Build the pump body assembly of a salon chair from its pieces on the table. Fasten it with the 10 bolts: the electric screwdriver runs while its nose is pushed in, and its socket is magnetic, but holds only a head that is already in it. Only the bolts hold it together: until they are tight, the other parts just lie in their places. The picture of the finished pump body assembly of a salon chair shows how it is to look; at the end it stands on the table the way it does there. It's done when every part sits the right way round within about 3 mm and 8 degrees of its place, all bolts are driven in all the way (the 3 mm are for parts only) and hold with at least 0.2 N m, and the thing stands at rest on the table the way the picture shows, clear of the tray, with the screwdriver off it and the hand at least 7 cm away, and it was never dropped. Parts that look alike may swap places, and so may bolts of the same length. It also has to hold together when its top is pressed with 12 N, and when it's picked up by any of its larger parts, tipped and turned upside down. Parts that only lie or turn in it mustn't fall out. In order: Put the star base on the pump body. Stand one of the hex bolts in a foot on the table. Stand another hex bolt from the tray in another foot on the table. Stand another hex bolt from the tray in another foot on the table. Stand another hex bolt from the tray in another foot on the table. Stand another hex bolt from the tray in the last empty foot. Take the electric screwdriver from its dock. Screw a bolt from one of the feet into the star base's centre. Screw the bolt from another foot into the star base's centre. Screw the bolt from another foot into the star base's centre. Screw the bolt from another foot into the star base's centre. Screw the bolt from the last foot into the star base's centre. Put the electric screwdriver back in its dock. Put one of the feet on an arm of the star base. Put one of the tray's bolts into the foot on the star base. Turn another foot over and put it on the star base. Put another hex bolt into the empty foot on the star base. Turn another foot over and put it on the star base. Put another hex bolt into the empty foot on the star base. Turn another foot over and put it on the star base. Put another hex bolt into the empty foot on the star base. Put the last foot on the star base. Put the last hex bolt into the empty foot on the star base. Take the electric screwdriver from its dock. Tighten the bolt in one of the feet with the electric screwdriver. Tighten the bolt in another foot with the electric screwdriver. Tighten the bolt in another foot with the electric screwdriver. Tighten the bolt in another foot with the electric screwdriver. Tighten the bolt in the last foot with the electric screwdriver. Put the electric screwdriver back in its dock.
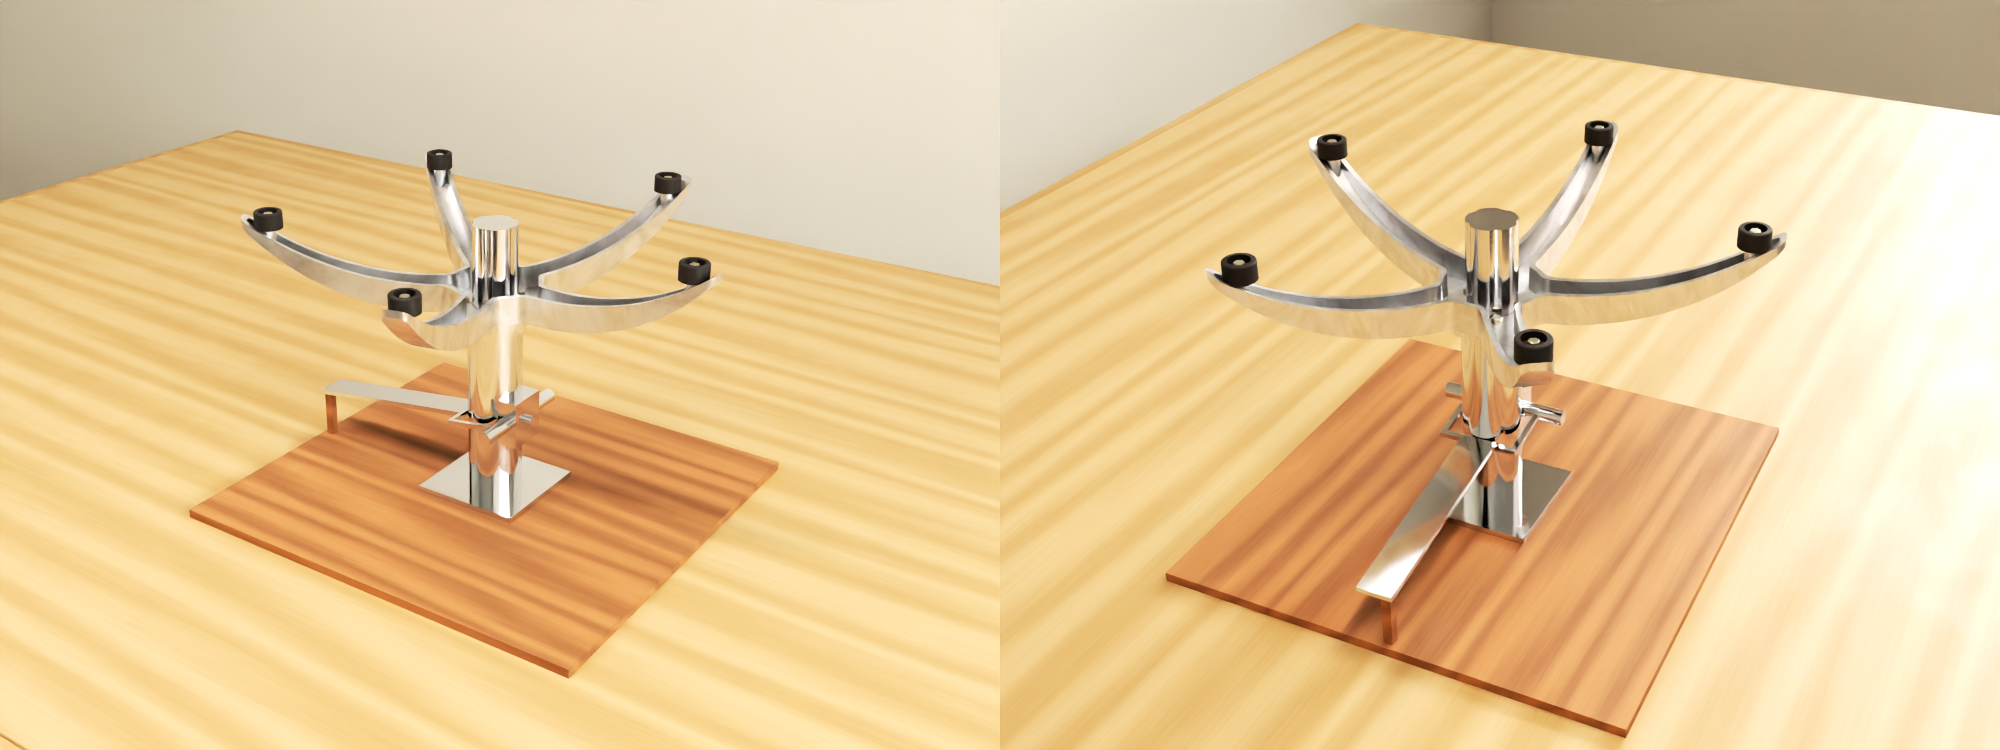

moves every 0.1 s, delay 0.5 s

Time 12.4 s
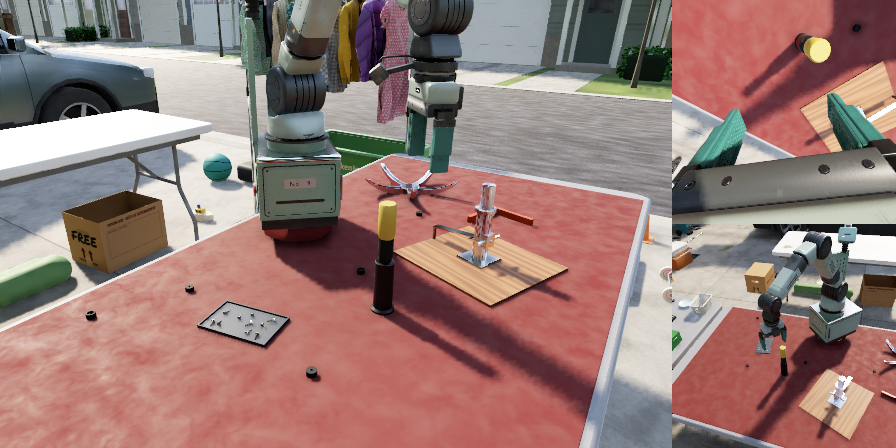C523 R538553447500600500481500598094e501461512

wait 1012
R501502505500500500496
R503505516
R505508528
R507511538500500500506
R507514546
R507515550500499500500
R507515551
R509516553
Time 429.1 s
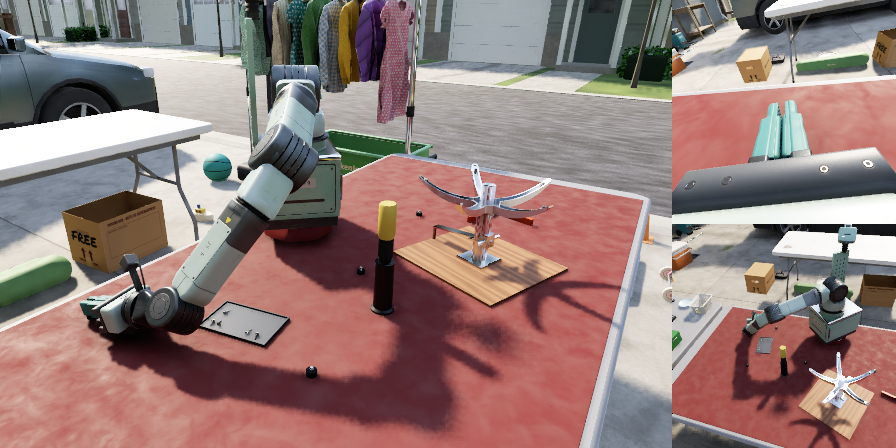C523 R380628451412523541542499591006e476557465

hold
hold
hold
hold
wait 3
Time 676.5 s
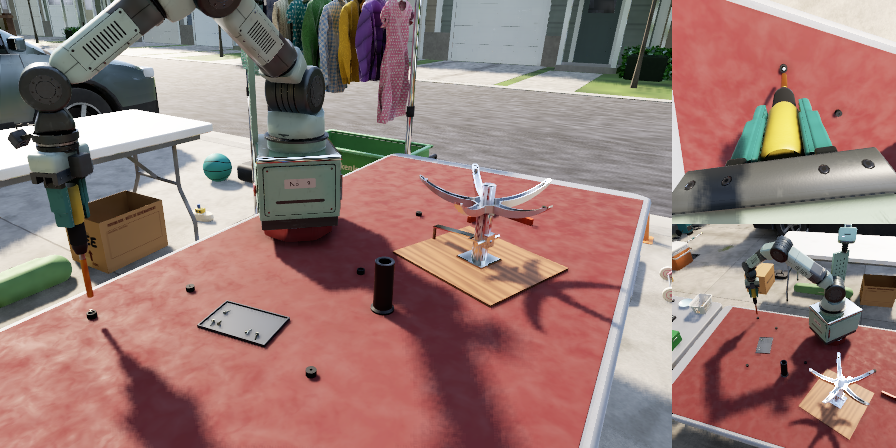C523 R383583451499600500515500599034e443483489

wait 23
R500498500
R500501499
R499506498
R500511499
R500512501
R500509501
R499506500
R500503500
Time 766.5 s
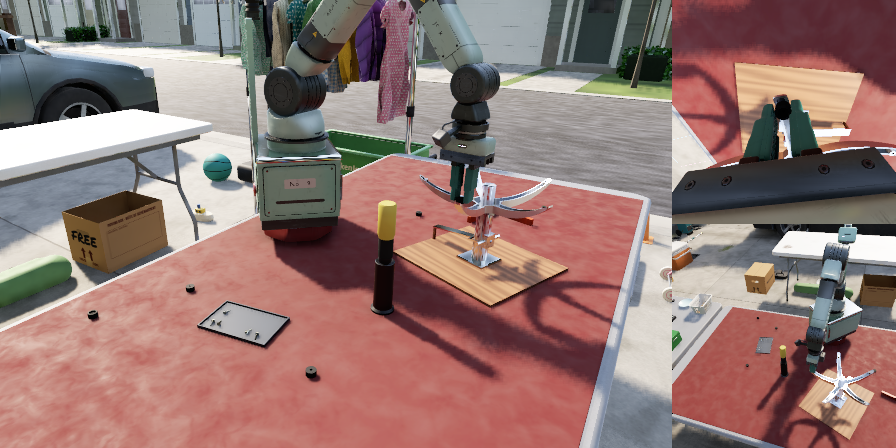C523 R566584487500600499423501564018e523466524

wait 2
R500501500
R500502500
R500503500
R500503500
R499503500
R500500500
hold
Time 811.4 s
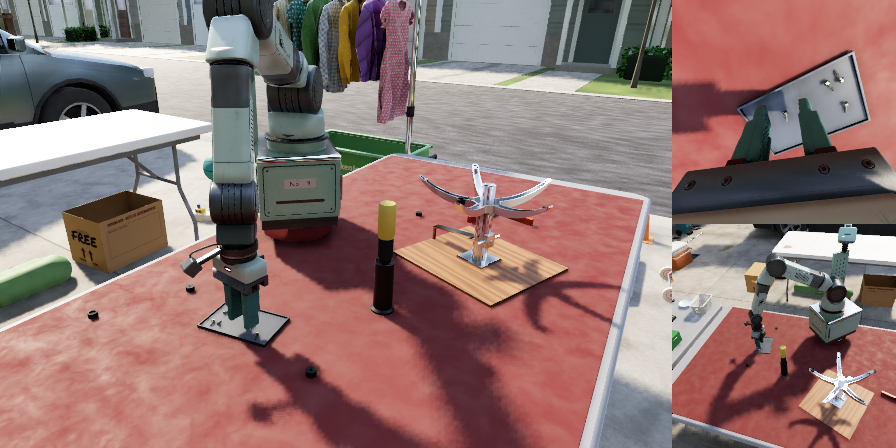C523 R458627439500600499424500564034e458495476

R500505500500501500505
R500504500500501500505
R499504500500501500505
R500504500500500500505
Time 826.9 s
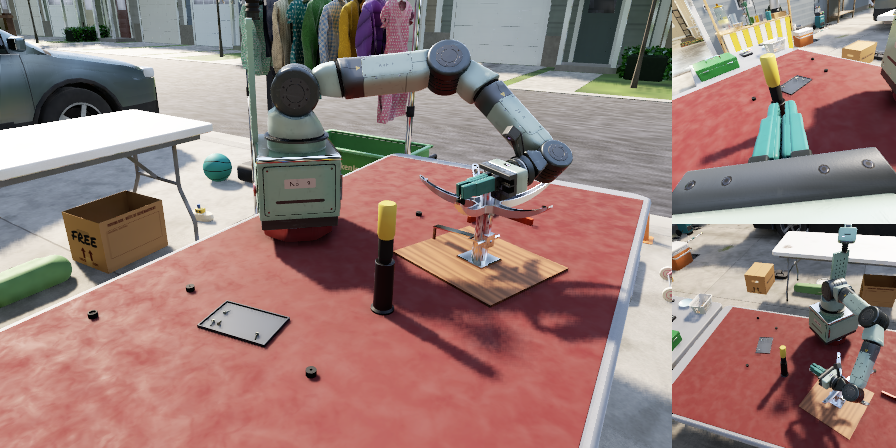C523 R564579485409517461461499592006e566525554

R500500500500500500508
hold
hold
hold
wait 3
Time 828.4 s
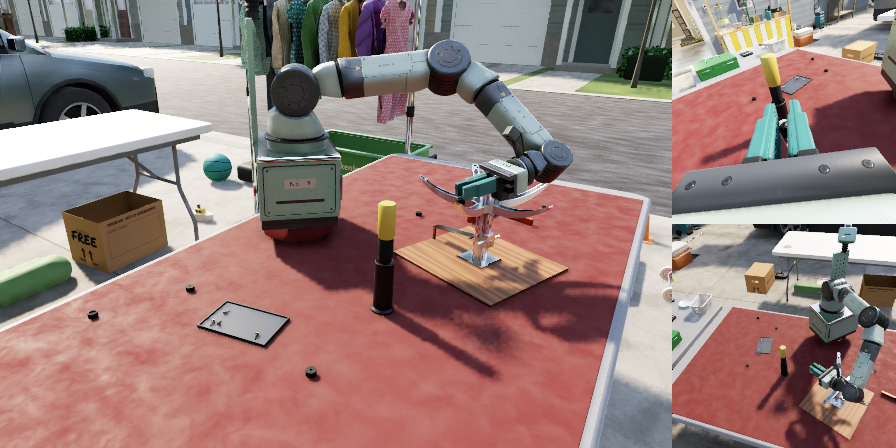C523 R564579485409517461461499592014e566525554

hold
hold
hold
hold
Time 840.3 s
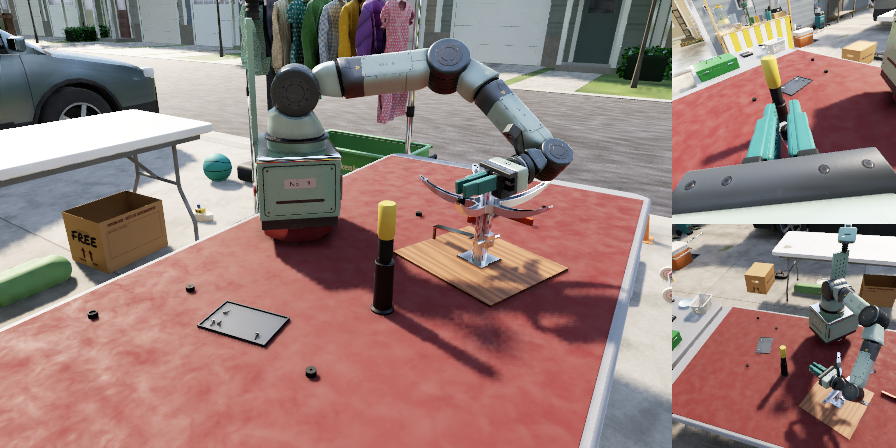C523 R564577485409517461461499592014e566524554

R518499547502484499500
R517500548502484499500
R514500549502483498500e483487546
R510501548502483498500
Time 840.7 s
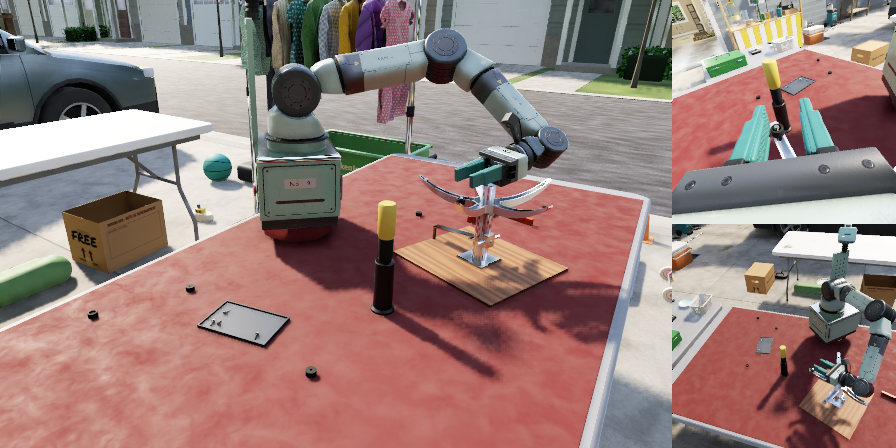C523 R567574493413518453452499588036e565519561

R507503549502483498500
R504506549502484499500
R502508549502484499500
R500512548503483499500
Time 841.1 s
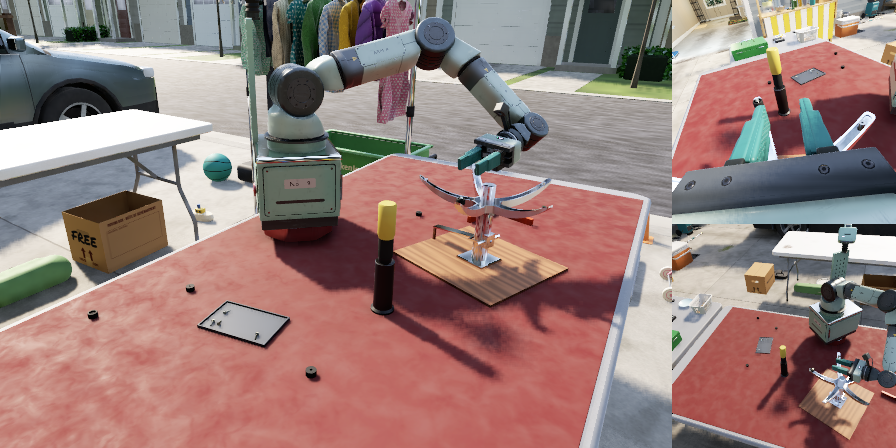C523 R574573512426521436434497575036e560513578

R499515548503483499500
R497519548502484499500
R494522545502484498500e475505533
R491525542502485498500
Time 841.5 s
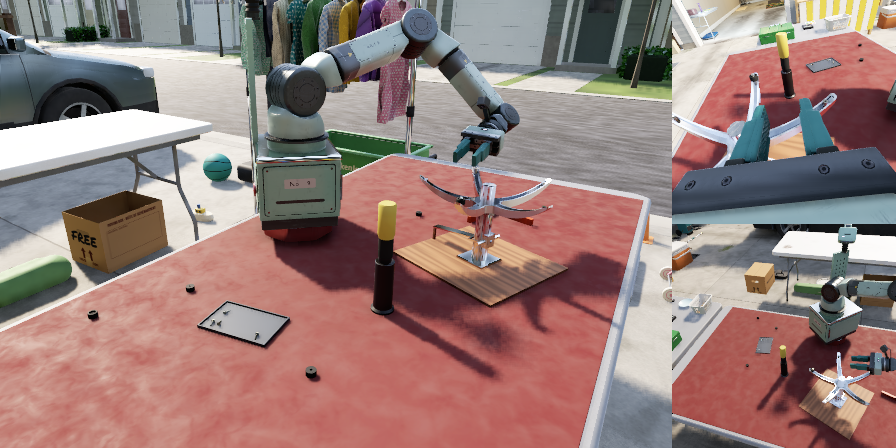C523 R576575532444524421418497557036e552508596

R489529540502485499500
R488533539502485499500
R488534535502486499500
R487536533502487499500
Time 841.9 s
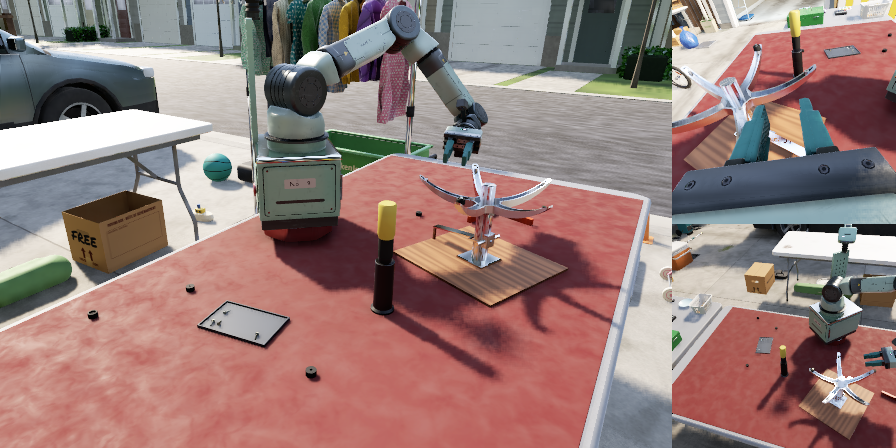C523 R575582552465528410406497535036e542506609

R487538531502488499500
R488539529502489499500
R489539525502490499500
R491536519502493499500
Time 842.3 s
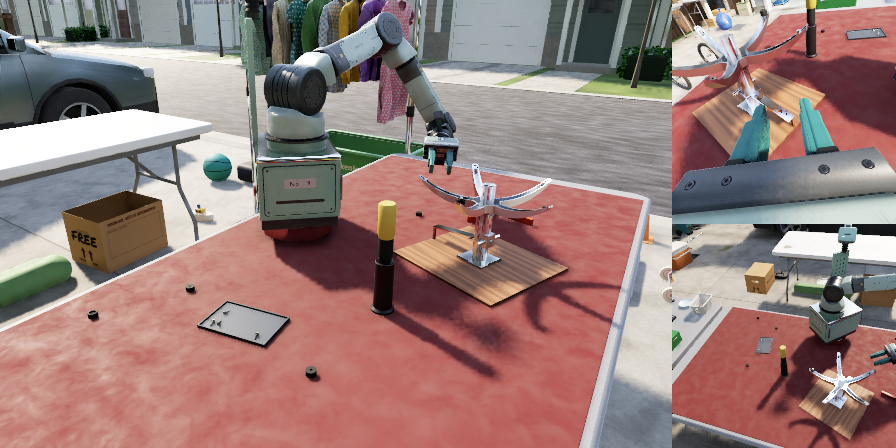C523 R571594568486531406401498514036e531510622

R494530511501496500500e491524510
R496526505501497500500
R498518502
R500511501
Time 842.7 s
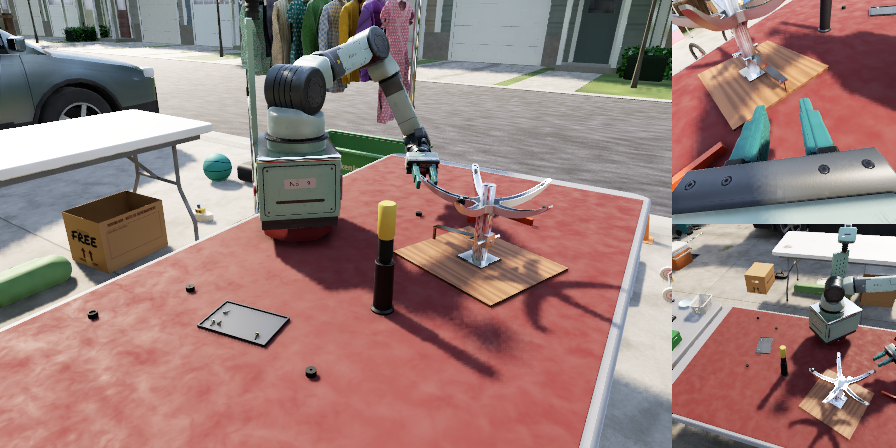C523 R565610581502533406400499497036e524519630

R501506500
hold
R500501500
hold
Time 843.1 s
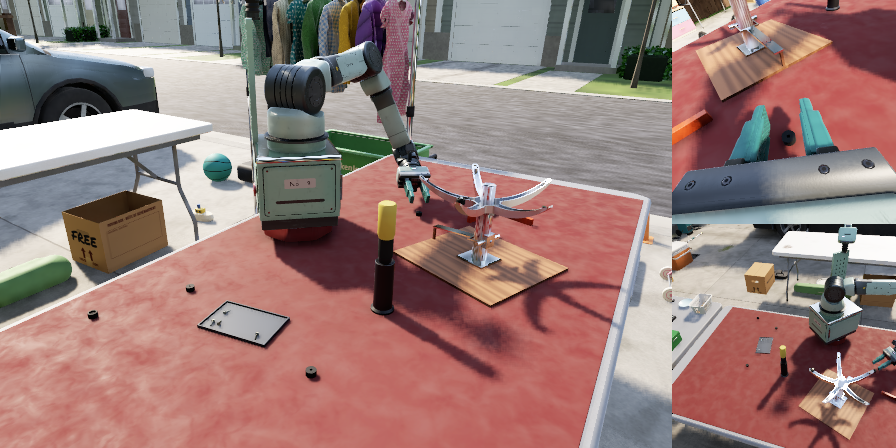C523 R563622585509534406400500491036e520529635

hold
hold
hold
hold
hold
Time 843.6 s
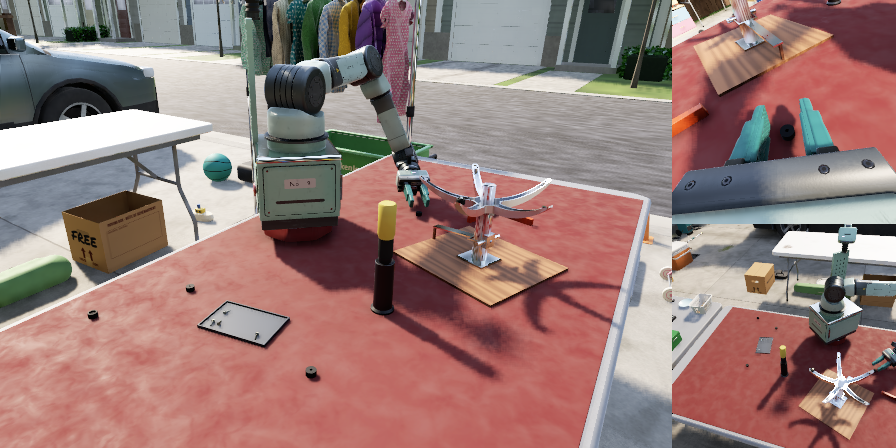C523 R563624585509535407400500491036e520532635

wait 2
R500500500500500500491
R500501500
R500504500
R500506500
R501508500
R501508500
R500508500
R499507500
R500506501
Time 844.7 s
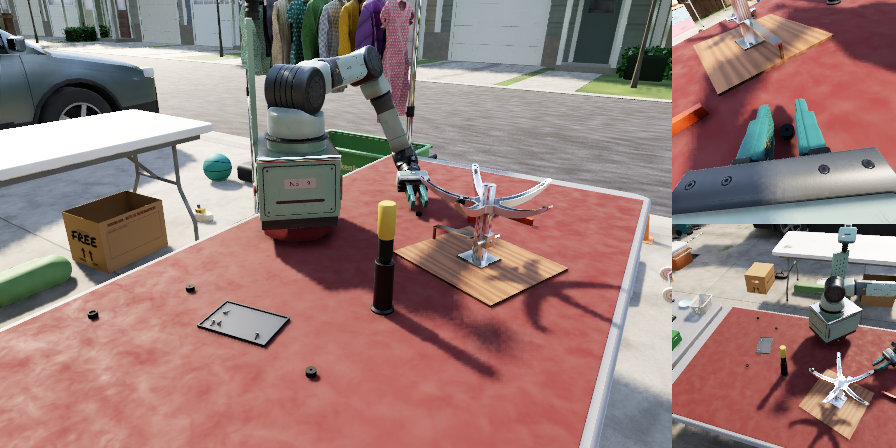C523 R563625585509535407400500491027e520532635

R500504501
R500503500
hold
hold
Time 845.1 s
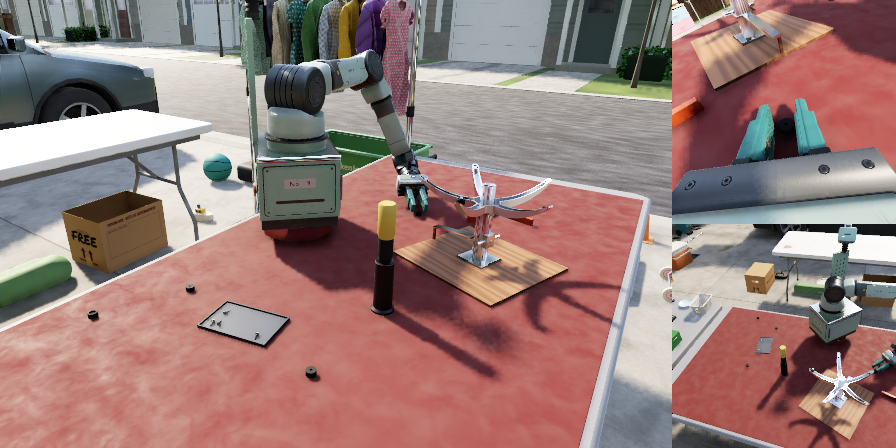C523 R563628585509535407400500491027e521535635

hold
hold
hold
hold
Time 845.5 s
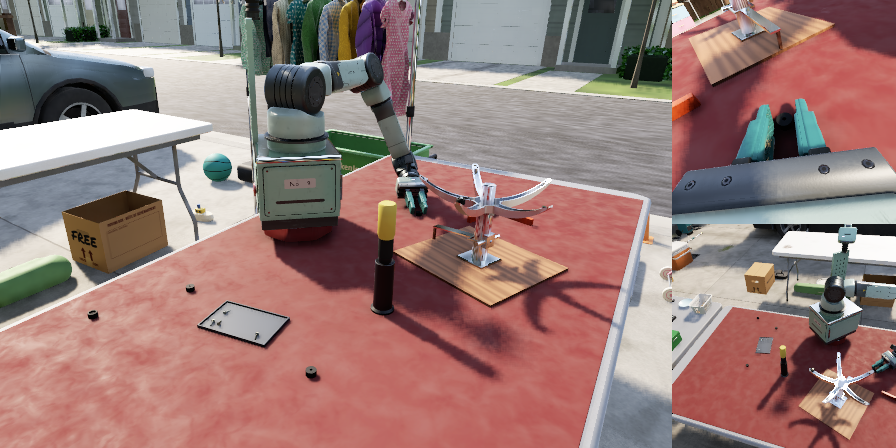C523 R563630586509535407400500491027e521537635

hold
hold
R500500500500500500496
hold
hold
R500500500500500500496
hold
R500500500500500500496
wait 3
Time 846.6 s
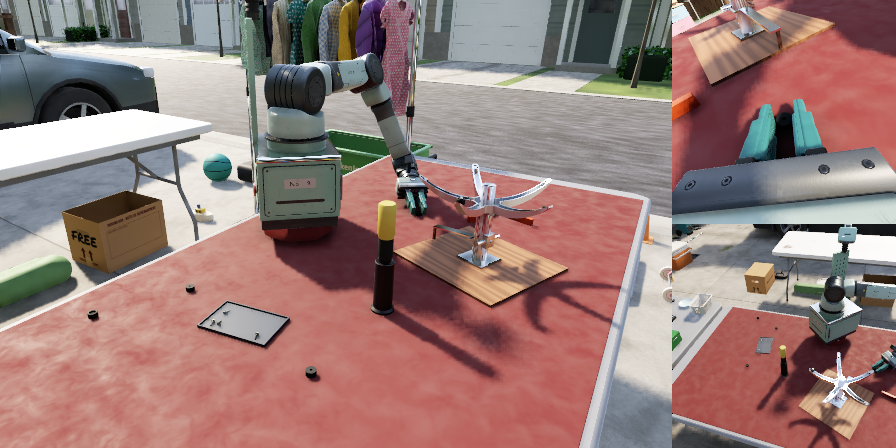C523 R563630585509535407400500491023e521537635

R500500500500500500496
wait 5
R500499500502500500500
R500497499504500500500
R500496499508500501500
R500497499511500501500
R500498499515500501500
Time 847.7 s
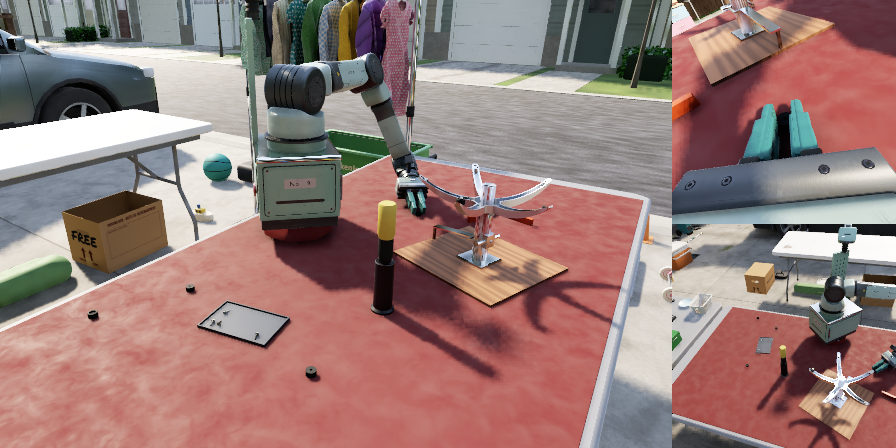C523 R563630585509535407400500491017e521537635

R500499499517500501500
R500499500518500501500
R501499500518500501500
R501499500518500502500
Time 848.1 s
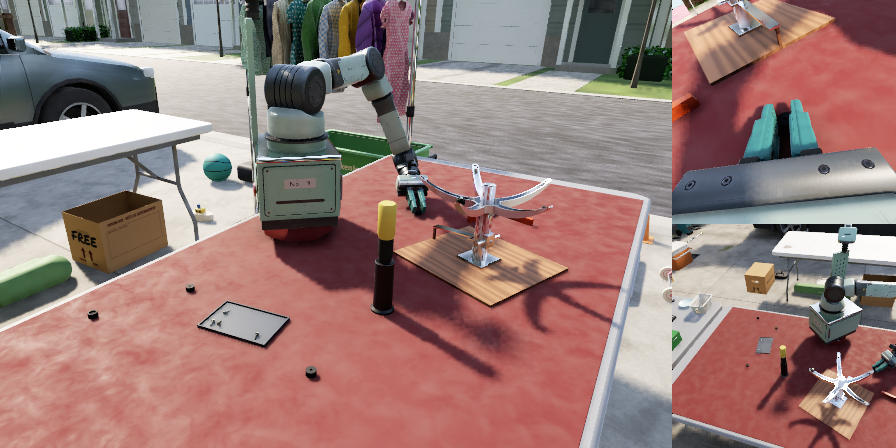C523 R563629585508542410400500491017e521533634

R501500499518501502500
R500501499519501502500
R500501499519500501500
R500500499519500501500
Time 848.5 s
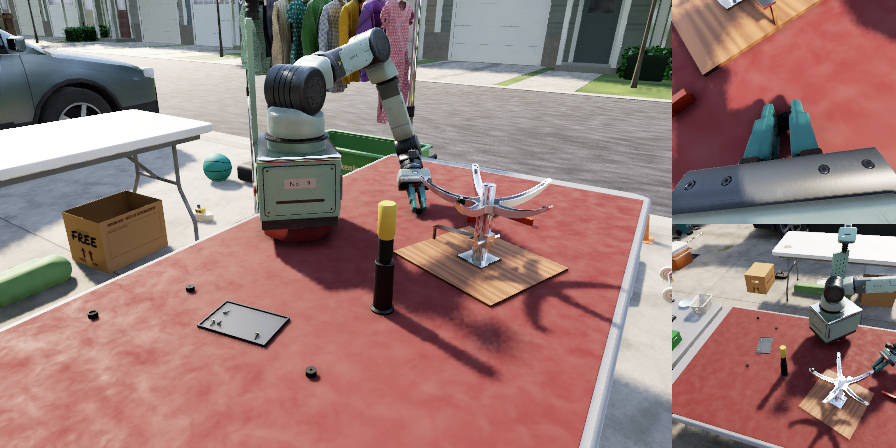C523 R563629585508563422400500490017e524519630

R499501500518500502500
R500501500518500502500
R500501500518500501500
R500501499519500501500
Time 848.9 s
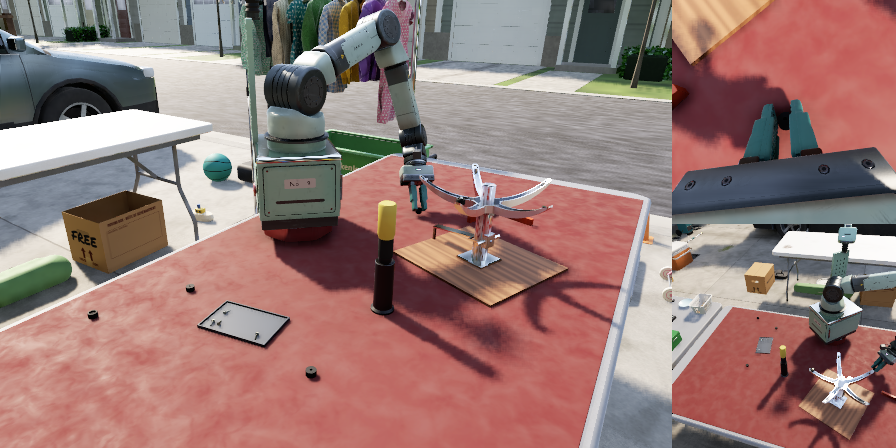C523 R563629585505581441400500491017e530507622

R499502500519500502500
R500502500519500502500
R500503500518500501500
R500503500518500501500
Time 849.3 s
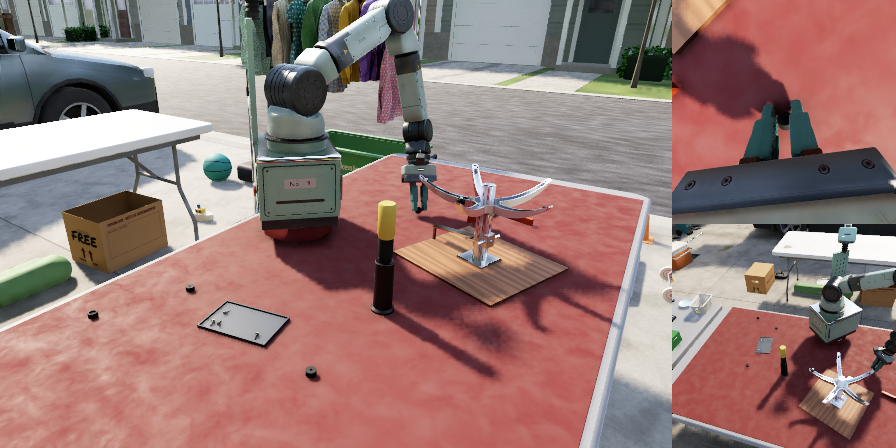C523 R563629584503593464400500491017e537497609

R500503500518500502500
R500502500518500502500
R500502501518500501500
R500502501515500501500
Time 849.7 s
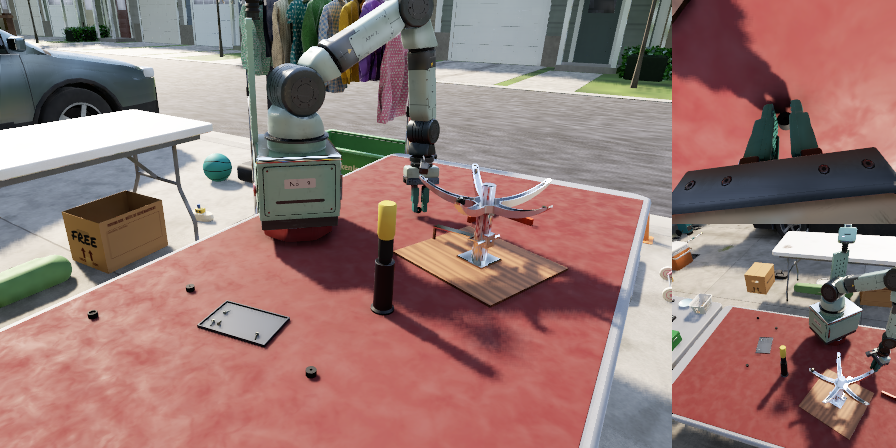C523 R563630585501599490400500491017e546492590

R500502501511500501500
R500502500507500500500
R500502500
R500501500501500500500
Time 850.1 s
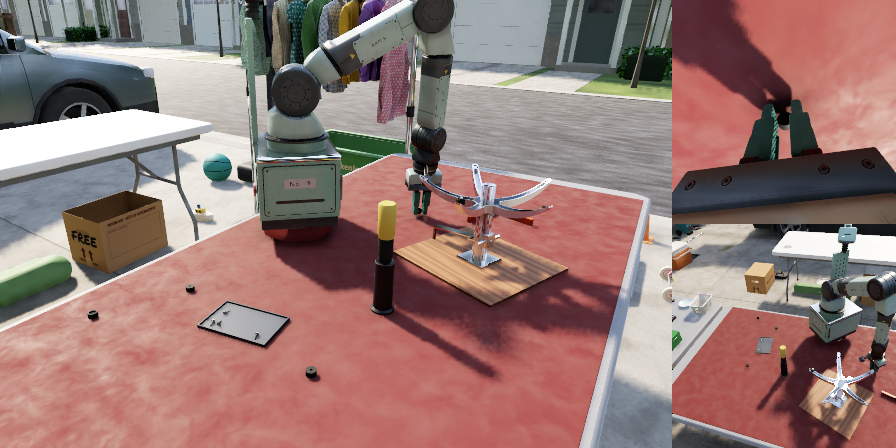C523 R563631585499599515400500491017e554492565

hold
hold
hold
hold
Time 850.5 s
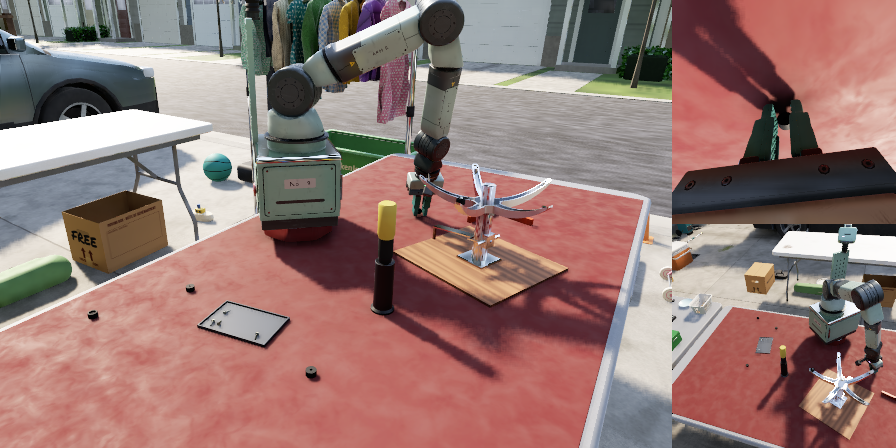C523 R563631585498596529400501491017e557497545

R500501499
R500502499
R500503500
hold
R499502500
hold
R500500500
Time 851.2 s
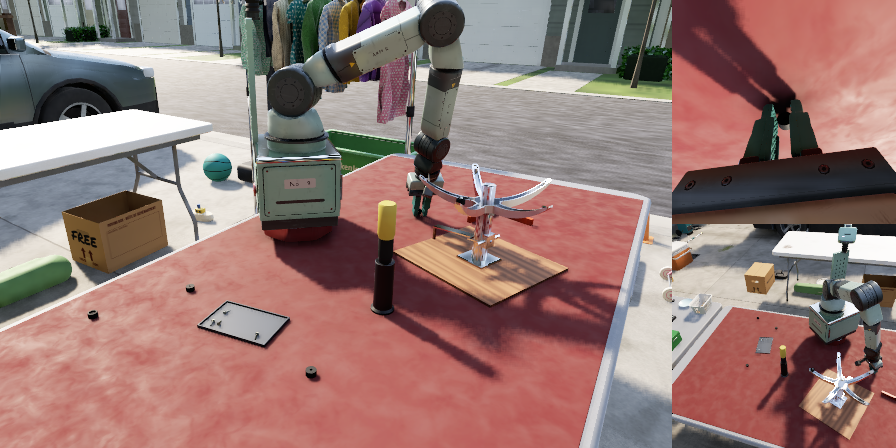C523 R563632585498596529400501491017e557498544

hold
hold
hold
hold
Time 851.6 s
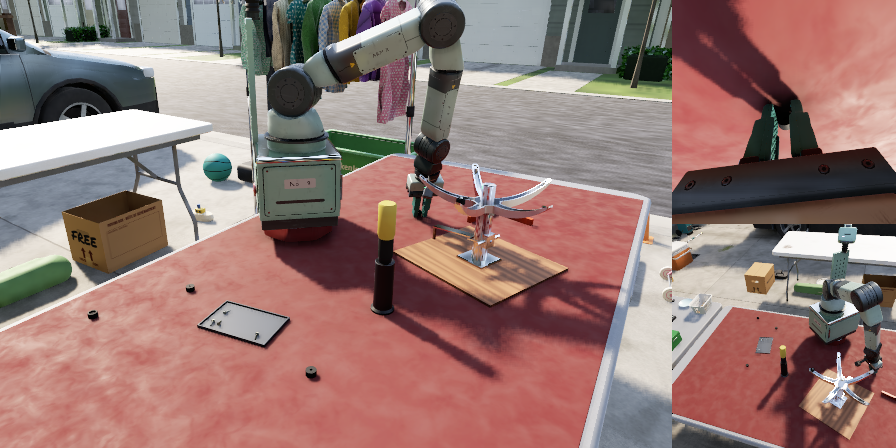C523 R563632585498596529400501491017e557498544

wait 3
R500500500500500500514
R500500500500500500507
hold
R500500500500500500496
hold
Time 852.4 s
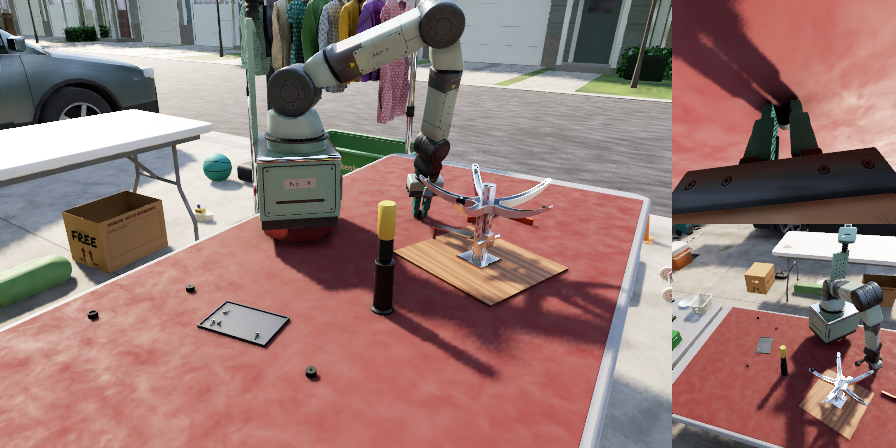C523 R563632585498596529400501491017e557498544

hold
hold
hold
R500500500500500500497
